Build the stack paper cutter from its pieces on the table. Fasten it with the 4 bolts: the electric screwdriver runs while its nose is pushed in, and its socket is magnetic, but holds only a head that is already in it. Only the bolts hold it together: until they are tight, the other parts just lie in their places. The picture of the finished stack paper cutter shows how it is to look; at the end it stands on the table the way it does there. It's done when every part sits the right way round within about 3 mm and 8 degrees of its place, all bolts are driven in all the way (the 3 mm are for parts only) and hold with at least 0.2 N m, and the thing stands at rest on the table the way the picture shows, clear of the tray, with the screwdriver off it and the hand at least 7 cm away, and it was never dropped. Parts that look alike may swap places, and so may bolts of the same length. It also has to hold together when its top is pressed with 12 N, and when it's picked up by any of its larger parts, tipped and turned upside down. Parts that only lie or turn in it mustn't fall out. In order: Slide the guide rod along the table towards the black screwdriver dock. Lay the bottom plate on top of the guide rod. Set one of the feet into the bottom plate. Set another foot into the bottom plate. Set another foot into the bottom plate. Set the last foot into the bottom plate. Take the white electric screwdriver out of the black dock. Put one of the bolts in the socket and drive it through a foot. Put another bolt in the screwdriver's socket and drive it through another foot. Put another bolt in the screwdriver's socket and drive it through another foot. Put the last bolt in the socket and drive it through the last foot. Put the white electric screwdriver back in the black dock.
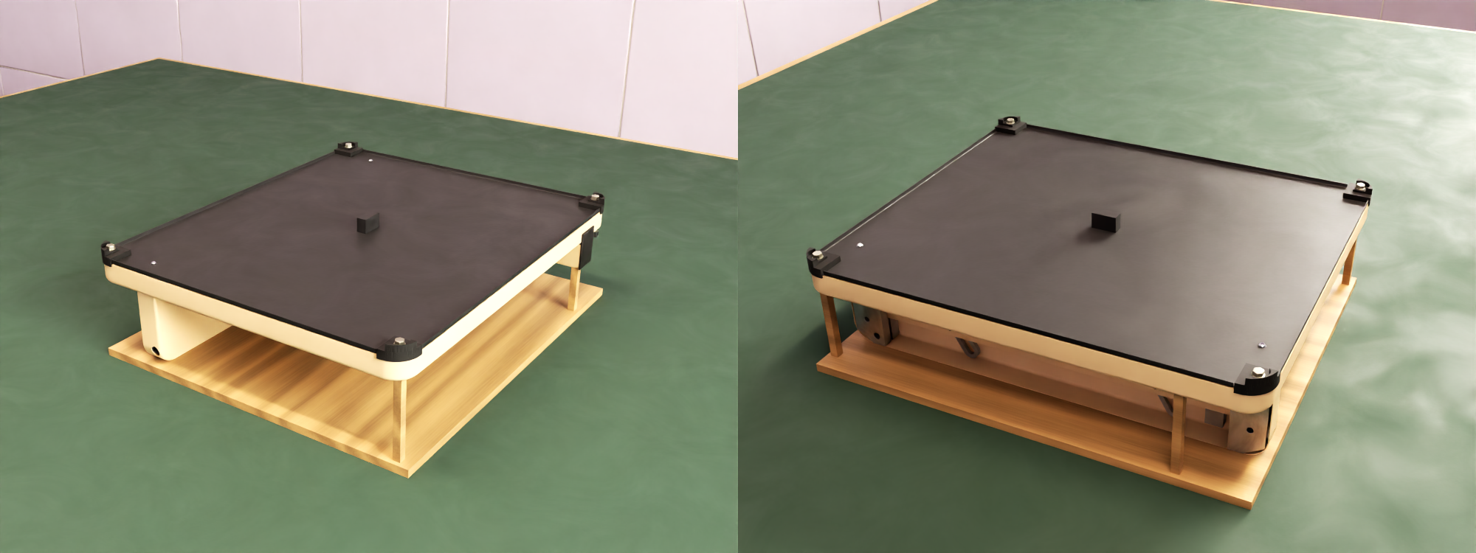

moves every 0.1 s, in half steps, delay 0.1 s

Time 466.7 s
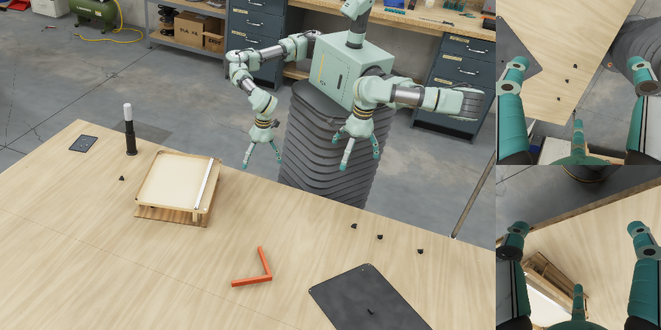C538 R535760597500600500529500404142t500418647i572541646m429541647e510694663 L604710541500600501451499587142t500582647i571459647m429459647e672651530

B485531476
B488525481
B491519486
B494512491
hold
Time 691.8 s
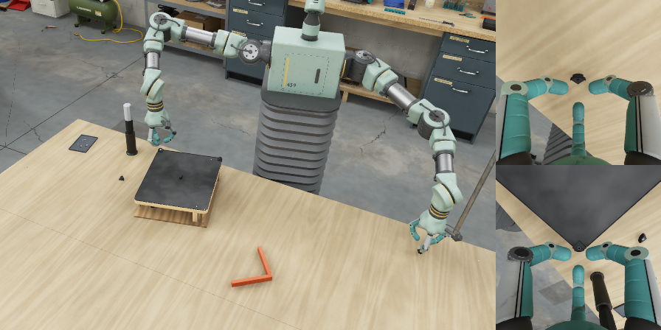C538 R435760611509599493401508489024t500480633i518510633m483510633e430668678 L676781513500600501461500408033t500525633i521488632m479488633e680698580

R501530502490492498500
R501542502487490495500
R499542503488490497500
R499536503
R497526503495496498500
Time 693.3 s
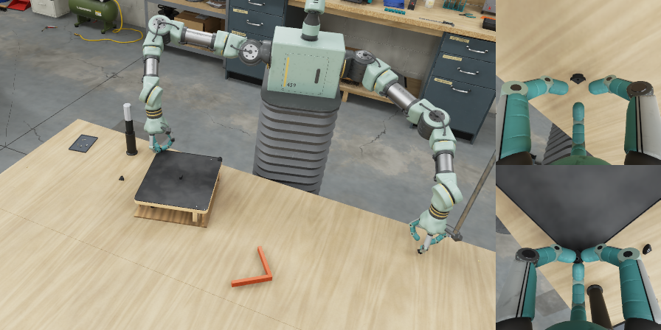C538 R435769611512598486402510482010t500488633i512506634m488507634e429671678 L676781513500600501461500408033t500525633i521488632m479488633e680698580

Rt500500499i497499498m502499499
Rt500500499i496498497m503498498
Rt500500499
R501498502500502500500
R501498502500504500500
R499498503500506500500
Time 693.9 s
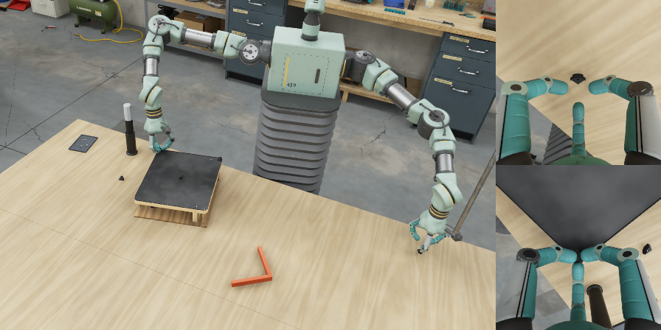C538 R435769611512598486402510482010t500488633i512506634m488506633e429671678 L676781513500600501461500408033t500525633i521488632m479488633e680698580

R497498503500506500500
R497498503500506500500
R500498500i496499498m503499498
hold
R504498498
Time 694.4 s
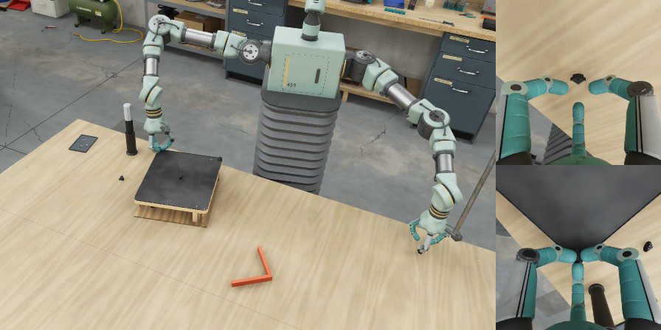C538 R434769611512598486402510486009t500488633i511506634m488506633e429671678 L676781513500600501461500408033t500525633i521488632m479488633e680698580

R504498498
hold
hold
hold
hold
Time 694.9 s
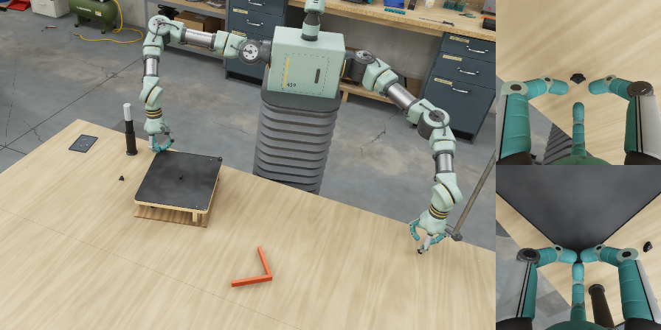C538 R434769610512598486401510486008t500489633i510506634m489506633e429671677 L676781513500600501461500408033t500525633i521488632m479488633e680698580

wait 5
Ri498499498m502499499
Ri499500500m501500500
Rt500499500i501500500m499500500
Rt500497500i502501500m498501500
Rt500496500i504502500m496502500
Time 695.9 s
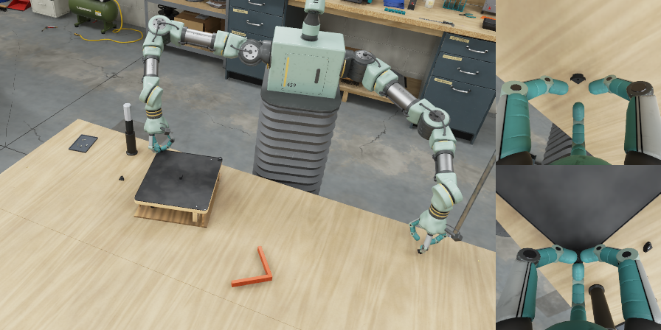C538 R435769610512598486401510486010t500488633i511506634m488507633e429671677 L676781513500600501461500408033t500525633i521488632m479488633e680698580

R501498502t500495500i505503500m495503500
Rt500494500i506504500
Rt500495500i504503499
hold
hold
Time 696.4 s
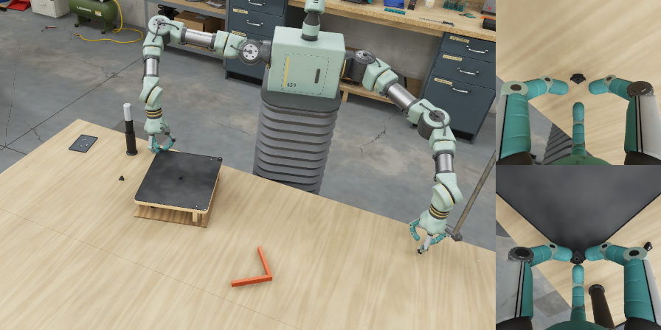C538 R435769610512598486401510486024t500480633i517510633m483509633e429671677 L676781513500600501461500408033t500525633i521488632m479488633e680698580

R501496502
R501486502
R501472502
R501456502
R501446502
R501448502e505484515
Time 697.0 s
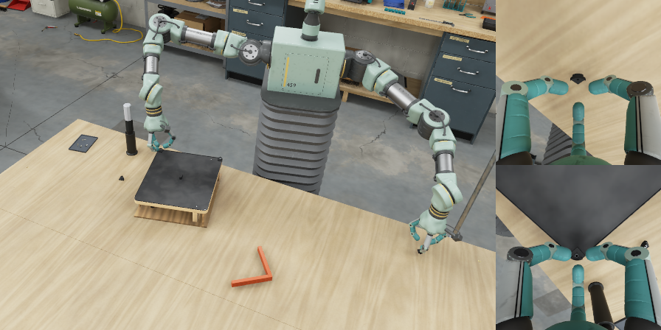C538 R434765610512598486401510486024t500480633i517510633m483509633e430669679 L676781513500600501461500408033t500525633i521488632m479488633e680698580

R503458501
R503474503
hold
R502492504
hold
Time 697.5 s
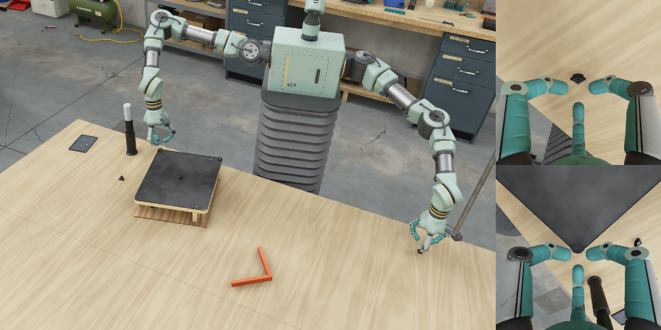C538 R435760610512598486401510486024t500480633i517510633m483509633e430667681 L676781513500600501461500408033t500525633i521488632m479488633e680698580

R501496502
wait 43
R501504502
R501520502498504501500
R502536504498506501500
R503548505498508501500
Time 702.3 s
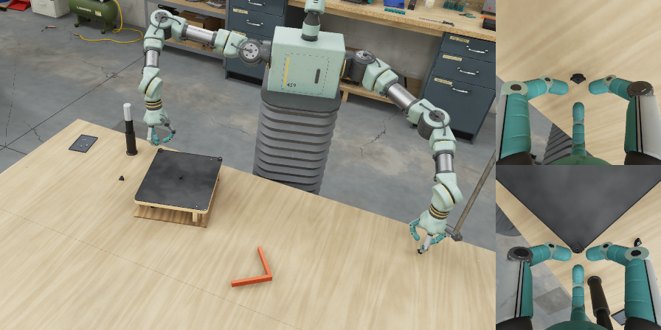C538 R435761610512598485401510487024t500480633i517510633m483509633e430668680 L676781513500600501461500408033t500525633i521488632m479488633e680698580

R503548505
R503540505
R502526504
hold
hold
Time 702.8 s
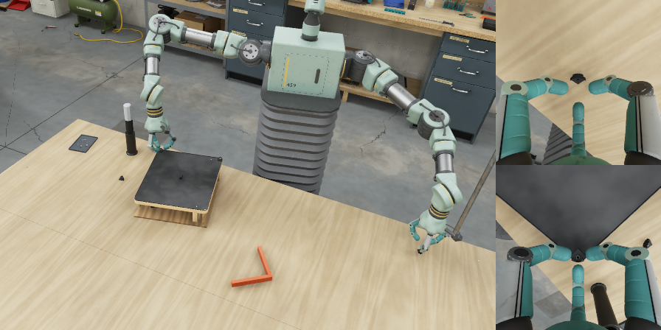C538 R435769611511598484401509490024t500480633i517510633m483509633e429671678 L676781513500600501461500408033t500525633i521488632m479488633e680698580

hold
Rt500506500i496497500m505497499
hold
Ri496497500
Rt500504500i496497500m504498500
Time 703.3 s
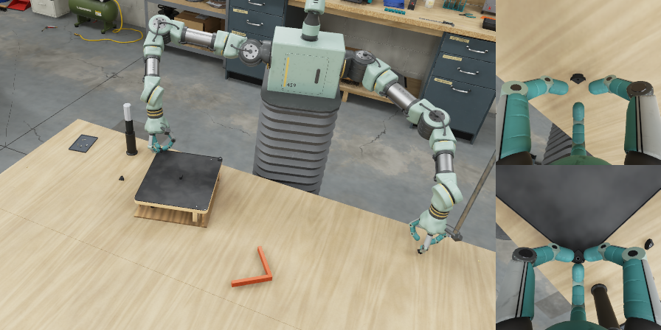C538 R435770611511598484401509490014t500486633i514508633m487507632e429671678 L676781513500600501461500408033t500525633i521488632m479488633e680698580

Rt500504500i496498500m504498500
Rt500504500i495498500m504498500
Rt500504500i500500499m500501500
Rt500500499i498499499m502500499
Rt500500499i497499498m503499498
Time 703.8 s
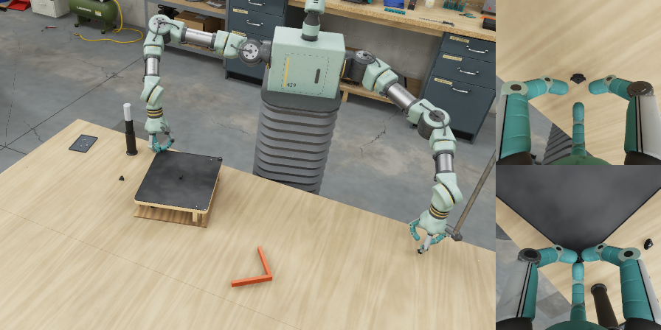C538 R435769611511598484401509490010t500490633i513507634m488507633e429671678 L676781513500600501462500408033t500525633i521488632m479488633e680698580

hold
R501500502
R499500503500498500500m502499499
R497500503500496500500
R495500504500494500500
R497500503500494500500
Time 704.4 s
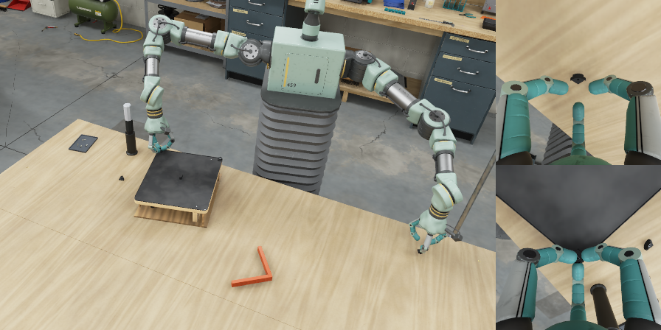C538 R435769611511598484401509488010t500489632i513506633m488506633e429671678 L676781513500600501461500408033t500525633i521488632m479488633e680698580

R499502503
R500502500
R504500498
hold
R504500498
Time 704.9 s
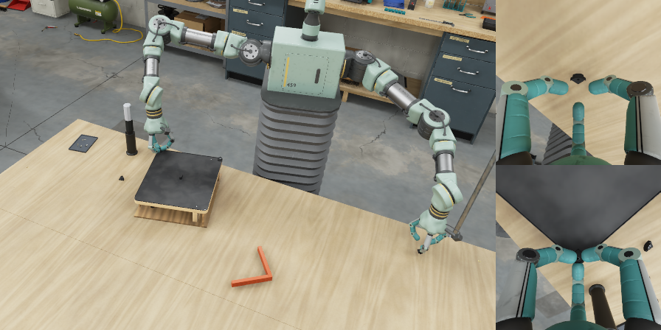C538 R434770611511598485401509486010t500489632i512507633m488506633e429671678 L676781513500600501461500408033t500525633i521488632m479488633e680698580

hold
hold
hold
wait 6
Ri499499499m501500499
Rt500499500i501500500m499500500
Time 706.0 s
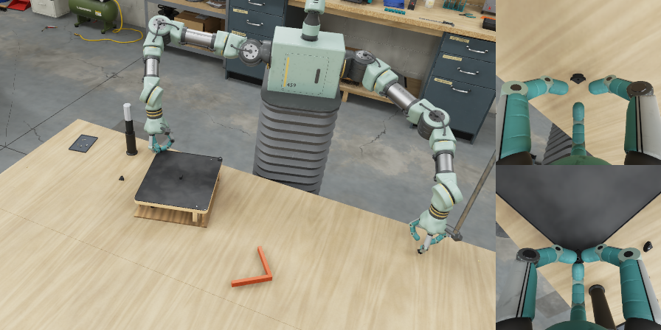C538 R434770611511598485401509486010t500489632i512507633m488506633e429672678 L676781513500600501461500408033t500525633i521488632m479488633e680698580

Rt500498500i502501500m498501500
Rt500496500i503502500m497502500
Rt500495500i504503500m496502500
Rt500492501i505503500m495503500
Rt500492501i503502500
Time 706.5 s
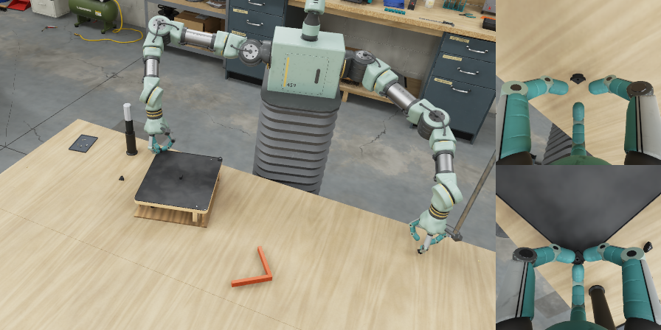C538 R435770610511598485401509486019t500484632i516509633m485508633e429672678 L676781513500600501461500408033t500525633i521488632m479488633e680698580

Rt500493501m498502500
Rt500498501
Rt500501500
R501490502
R501478502
R503464501
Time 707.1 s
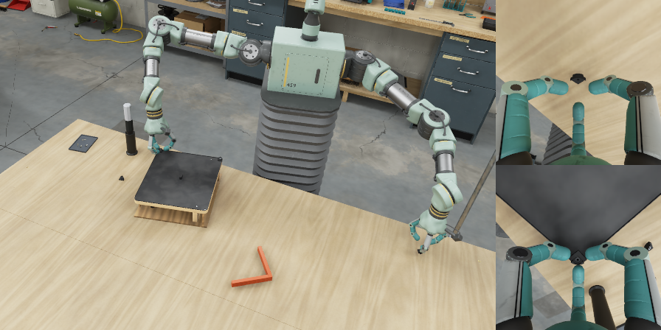C538 R435770611511598485401509486025t500479632i517510633m483510633e429671678 L676781513500600501462500408033t500525633i521488632m479488633e680698580

R503452503
R503448503
R503452501
R503464501
R503476501
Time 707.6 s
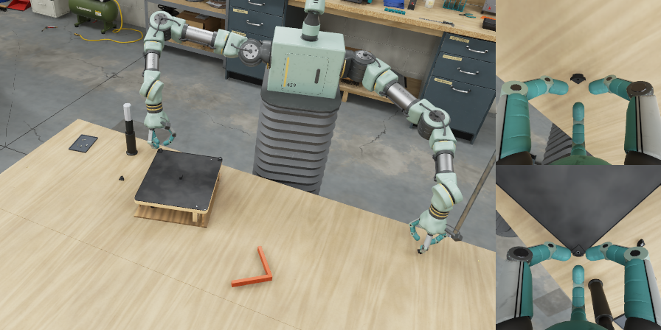C538 R435762611511598485401509486025t500480632i517510633m483510633e430667680 L676781513500600501461500408033t500525633i521488632m479488633e680698580

hold
hold
hold
R501498502
hold
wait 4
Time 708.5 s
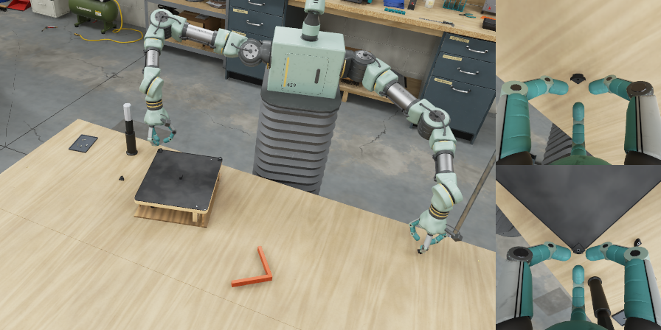C538 R435760610511598485401509486025t500480632i517510633m483510633e431666681 L676781513500600501461500408033t500525633i521488632m479488633e680698580

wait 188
L501504502
L501518502
L500534500497500499500
L500548500
L502550499
L503546501
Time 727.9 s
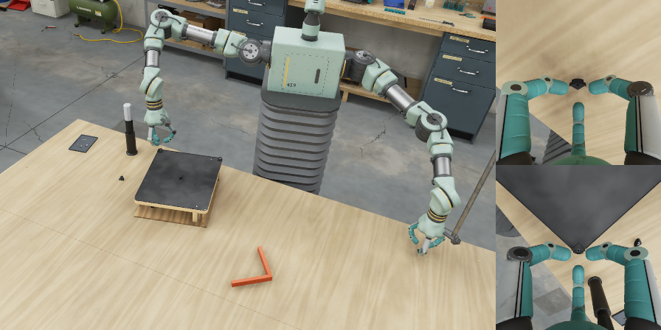C538 R435760610511598485401509486025t500480632i517510633m483510633e431666681 L676787513500600500461500408033t500525633i521488632m479488633e677702579

L503532503
L502518504
hold
hold
Lt500496500i496502501m504502500
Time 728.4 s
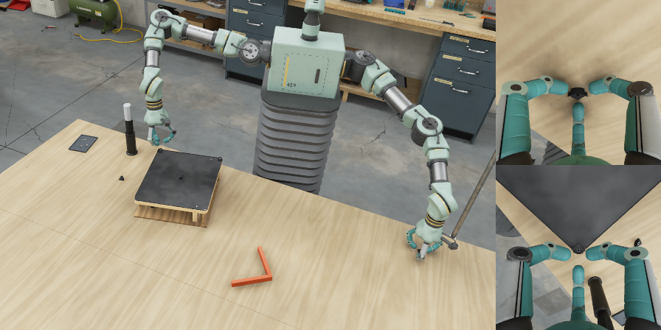C538 R435760611511598485401509486025t500480632i517510633m483510633e431666681 L676791513500600500462500408032t500524633i521488632m479488632e675705578

hold
Lt500496500
Lt500496500i496502500m504502500
L502502504i496503500m504502500
Lt500497500i496503500m504502500
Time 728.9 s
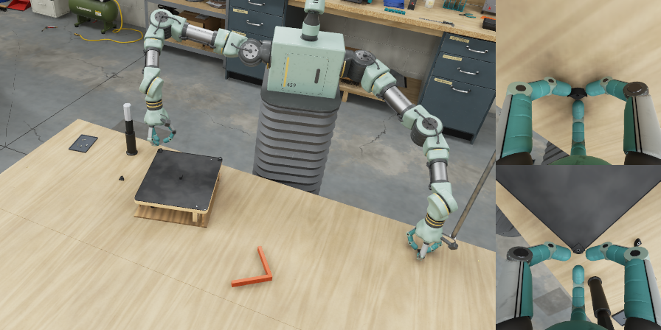C538 R435760610511598485401509486025t500480632i517510633m483510633e431666681 L676791513500600499462499408021t500519633i516491632m484491632e675705578

Lt500497500i496502500m504503500
Lt500496500i500499500m499500500
Lt500500499i498501499m502501499
Lt500498498i495502497m505503497
Li495503497
hold
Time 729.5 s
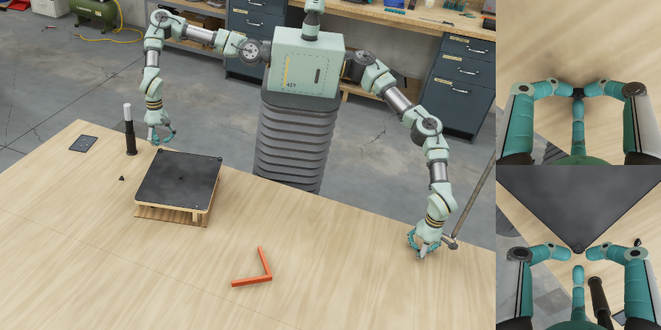C538 R435760610511598485401509486025t500480632i517510633m483510633e431666681 L676791513500600500462500408018t500517632i515492632m485491632e675705578

Lm505502498
hold
Li496501498
hold
hold
hold
hold
hold
hold
hold
hold
hold
Li495501498
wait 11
Li495501498
hold
Lm505502497
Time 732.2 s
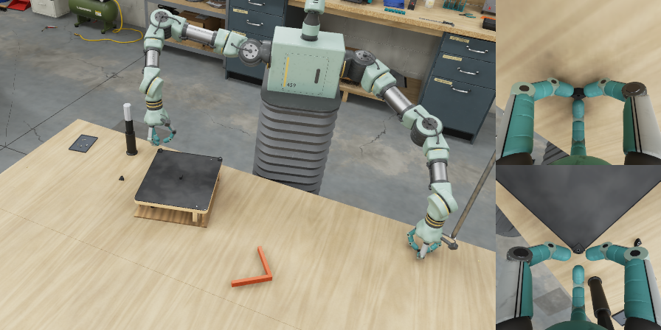C538 R435760610511598485401509486025t500480632i517510633m483510633e431666681 L676791513500600500462500408018t500517632i514492632m485491632e675705578

hold
hold
hold
hold
hold
Lt500499499
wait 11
L502496504
L503488505
L503474507
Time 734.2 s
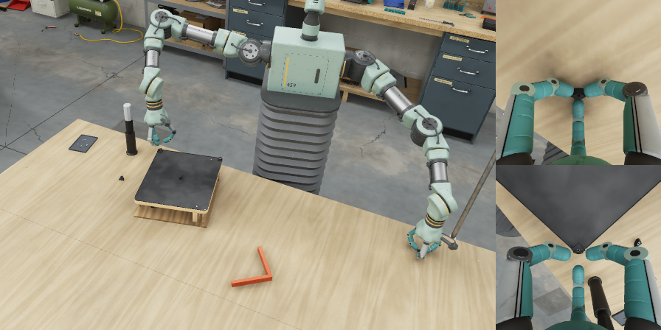C538 R435760610511598485401509486025t500480632i517510633m483510633e431666681 L676791513500600500462500408017t500517632i514492632m485491631e676705579

L502458508
L501448506t500498499m505503497
L503448505t500497499i495502497m506503497
L502458504
Li494503497m507503496
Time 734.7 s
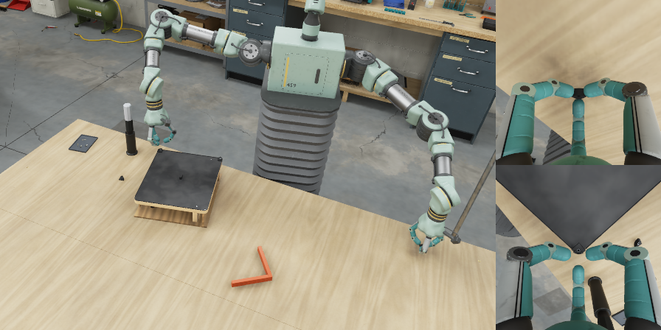C538 R435760610511598485401509486025t500480632i517510633m483510633e431666681 L676783514500600499461499408017t500517632i513492631m485492632e680700580

Lt500497498
hold
Li495503497
Lt500497499m508504495
hold
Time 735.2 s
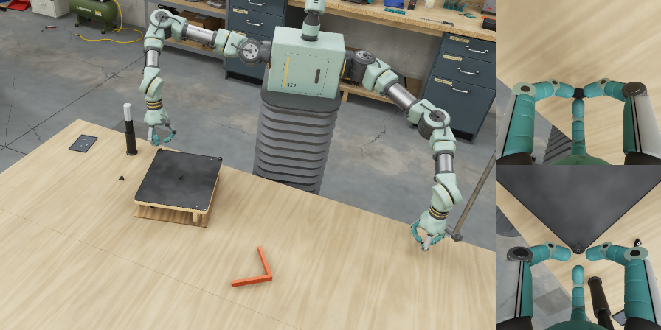C538 R435760610511598485401509486025t500480632i517510633m483510633e431666681 L677782514500600500462500408016t500517631i513492632m485492632e681699580

hold
hold
hold
hold
hold
hold
hold
Lm508504494
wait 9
Li495503498
hold
hold
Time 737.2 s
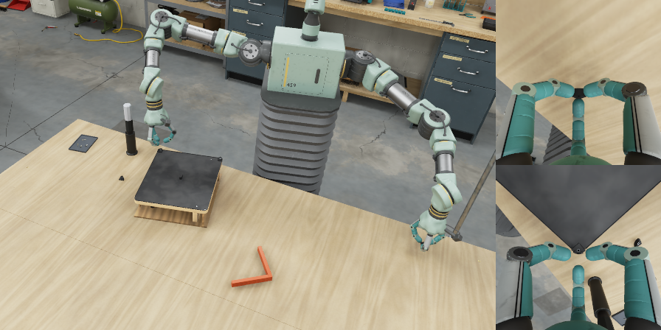C538 R435760610511598485401509486025t500480632i517510633m483510633e431666681 L676782514500600500462500408016t500517632i513493632m486492632e681699580

Li495503497
hold
hold
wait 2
Lm508504493
Lt500497499
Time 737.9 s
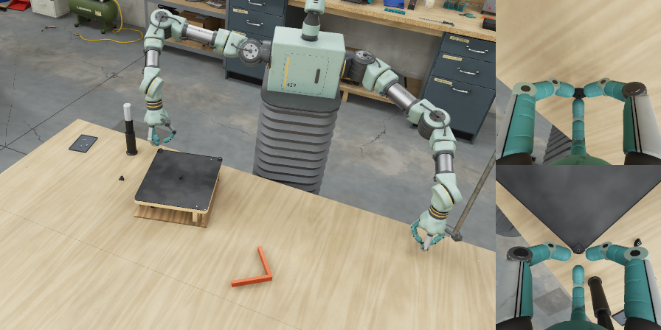C538 R435760610511598485401509486025t500480632i517510633m483510633e431666681 L676782514500600500462500408016t500517632i513493632m486492632e681699580

hold
Li495502497
hold
hold
hold
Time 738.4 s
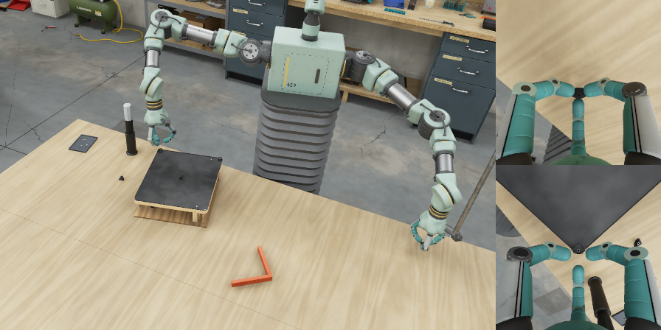C538 R435760610511598485401509486025t500480632i517510633m483510633e431666681 L676782514500600500462500408016t500517632i514493632m486492632e681699580

hold
hold
hold
Lm507505494
Lt500497498
